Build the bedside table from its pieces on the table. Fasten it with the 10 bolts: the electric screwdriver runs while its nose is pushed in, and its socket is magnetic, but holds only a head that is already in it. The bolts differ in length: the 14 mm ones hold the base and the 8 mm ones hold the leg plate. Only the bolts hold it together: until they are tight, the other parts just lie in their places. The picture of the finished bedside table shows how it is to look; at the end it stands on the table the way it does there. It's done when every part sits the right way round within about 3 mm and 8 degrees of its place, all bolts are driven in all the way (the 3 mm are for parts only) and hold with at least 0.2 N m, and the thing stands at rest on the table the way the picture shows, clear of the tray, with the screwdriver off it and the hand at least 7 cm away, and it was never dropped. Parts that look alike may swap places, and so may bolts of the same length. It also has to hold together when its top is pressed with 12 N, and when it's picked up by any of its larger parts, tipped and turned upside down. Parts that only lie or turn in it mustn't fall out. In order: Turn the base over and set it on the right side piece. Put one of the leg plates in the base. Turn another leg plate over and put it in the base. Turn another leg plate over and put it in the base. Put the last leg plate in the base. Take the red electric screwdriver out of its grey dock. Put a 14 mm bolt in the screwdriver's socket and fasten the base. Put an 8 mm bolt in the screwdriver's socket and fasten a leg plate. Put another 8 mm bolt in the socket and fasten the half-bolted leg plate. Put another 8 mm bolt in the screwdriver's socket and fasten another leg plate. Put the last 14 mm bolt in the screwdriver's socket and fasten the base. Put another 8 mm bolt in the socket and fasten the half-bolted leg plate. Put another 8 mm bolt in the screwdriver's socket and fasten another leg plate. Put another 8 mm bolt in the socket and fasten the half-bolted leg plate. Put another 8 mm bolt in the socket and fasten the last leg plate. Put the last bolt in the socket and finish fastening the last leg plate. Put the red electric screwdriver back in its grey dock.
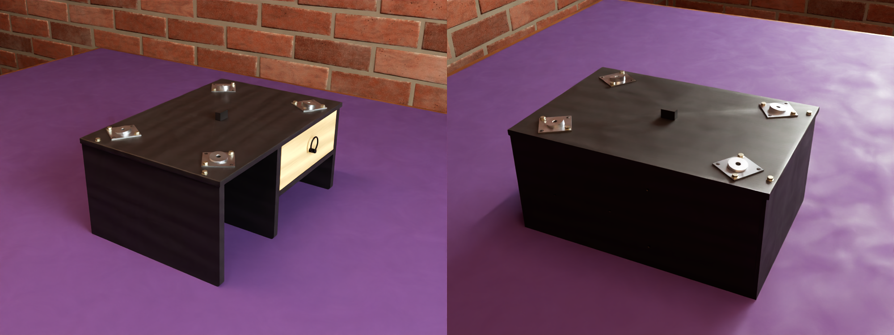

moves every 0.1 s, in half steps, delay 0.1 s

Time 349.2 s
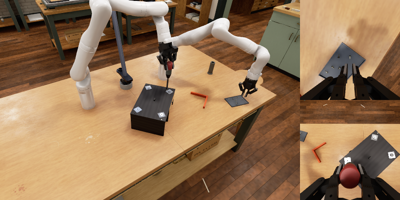C542 R536651492527592472417508445036e445568486 L679718516501600499582499443011e610608532

L501502502500500500500
hold
hold
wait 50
L500502500
R498500501 L498506501
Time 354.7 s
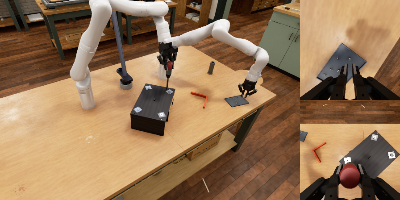C542 R536651492527592472417508445036e445568486 L679718517501600499582498443011e610608532

R498502501 L498512501
R498502501 L500514500
R500502500 L500512500
R501502502 L500510500
R501502502 L500510500
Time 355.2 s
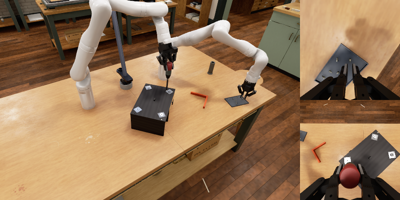C542 R536652492527592472417508446036e445568486 L679722517501600499582499443011e610609532

R498502501 L500512500
R498502501 L500512500
R500502500 L500512500
R500502500 L500510500
R500504500 L500508500
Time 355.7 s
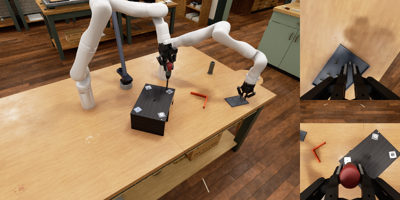C542 R536654492527592472417508446036e445568486 L679725517501600499582499443011e611611531

R500504500 L500508500
R500506500
R498506501
R500504500
R500506500 L500502500500500500495
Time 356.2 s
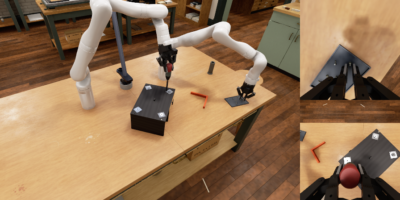C542 R536655492527592472417508445036e445568486 L679725517501600499582499443011e611611531

R500508500
R500510500
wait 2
L498504501
hold
R500510500 L498506501
hold
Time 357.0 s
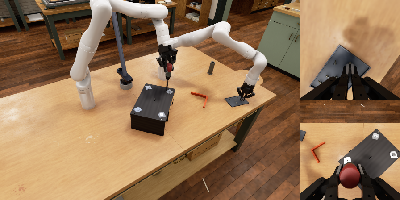C542 R536655492527592472417508445036e445568486 L679725517501600499582498443002e611611531

hold
hold
hold
R500510500
hold
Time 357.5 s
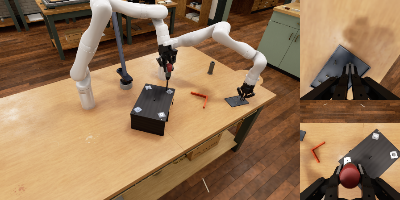C542 R536655492527592472417508445036e445568486 L679725517501600499582498443002e611611531

hold
hold
R500510500
hold
R500510500
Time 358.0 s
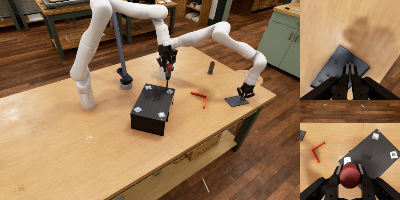C542 R536656492527592472417508445036e445568486 L679725517501600499582498443002e611611531

hold
hold
R500510500
hold
R500512500
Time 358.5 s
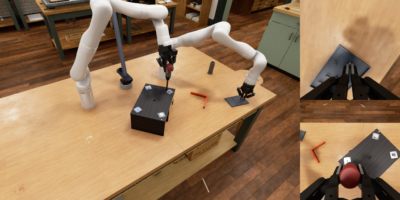C542 R536656492527592472417508445036e445568486 L679725517501600499582498443002e611611531

hold
hold
hold
hold
hold
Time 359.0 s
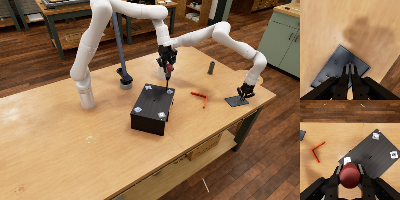C542 R536656492527592472417508445036e445568486 L679725517501600499582498443002e611611531

hold
R500512500
hold
hold
hold
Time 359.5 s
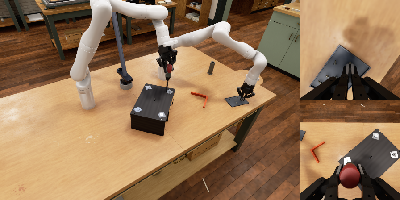C542 R536656492527592472417508445036e446568486 L679725517501600499582498443002e611611531

hold
hold
R498512501
hold
hold
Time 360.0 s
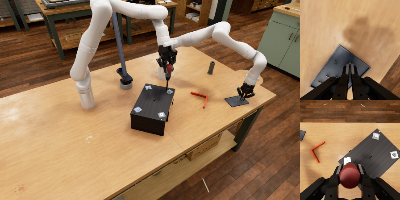C542 R536656492527592472417508445036e445568486 L679725517501600499582498443002e611611531

hold
hold
R500512500
hold
hold
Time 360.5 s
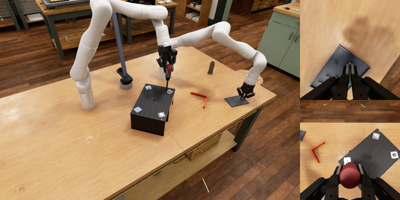C542 R536656492527592472417508445036e446568486 L679725517501600499582498443002e611611531

hold
R498514501
hold
hold
hold
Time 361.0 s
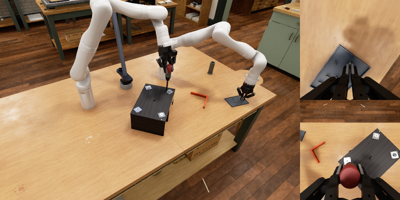C542 R536657492527592472417508445036e445568486 L679725517501600499582498443002e611611531

hold
hold
hold
hold
hold
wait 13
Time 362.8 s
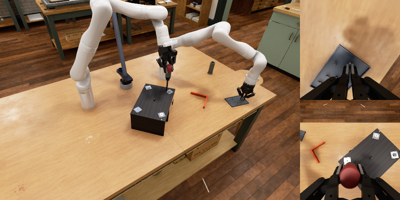C542 R536657492527592472417508445036e445568486 L679725517501600499582498443002e611611531

hold
hold
hold
hold
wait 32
Re508504491
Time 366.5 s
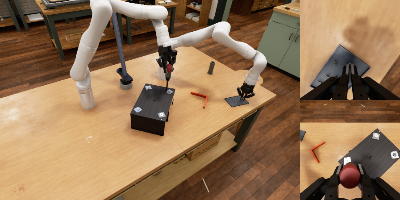C542 R536657492527592472417508445036e445568486 L679725517501600499582498443002e611611531

hold
hold
R500512500
hold
hold
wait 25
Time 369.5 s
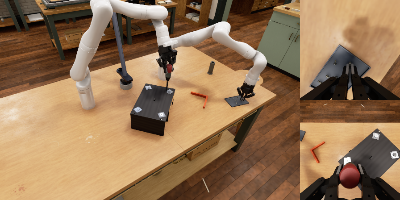C542 R536657492527592472417508445036e446569485 L679725517501600499582498443002e611611531

hold
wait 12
R498506501 L498492501
R498498501 L497470499
R500486500 L494442497498506501500
R500476500 L484424493498518504500
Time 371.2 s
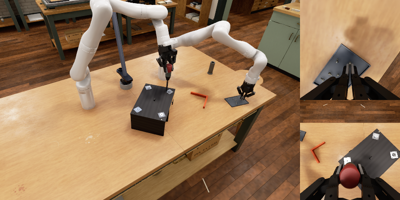C542 R536655492527592472417508445036e446569485 L678717516501600498580499440002e610607532

R502452496 L467432491497534511500
R507434487 L452448484495548516500
R515440462 L442462478496560521500
R524452433 L434472473496566521500
R530464414 L432480474496566521500
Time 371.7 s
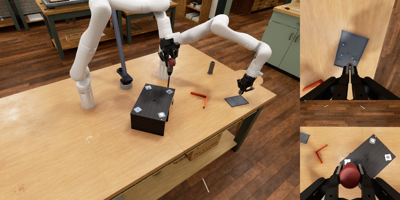C542 R539642485527592472417508445036e445568483 L667706511486599498546505411002e608602536

R530476412 L431486475494566522500
R523492432 L431490475494568522500
R513514463 L432492477493568525500
R506520490 L433492476489564525500
R502510499 L435490479483560523500
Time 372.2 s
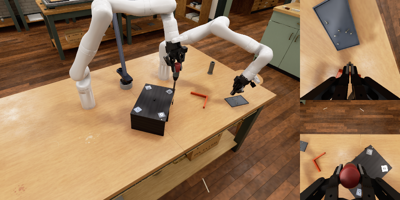C542 R544642470527592472416508446036e448571478 L649704501466594506480498402002e609604535

L433488476478560526500
L432488477476560527500
L432488477475558528500
L430488478475558528500
L429488476473560529500
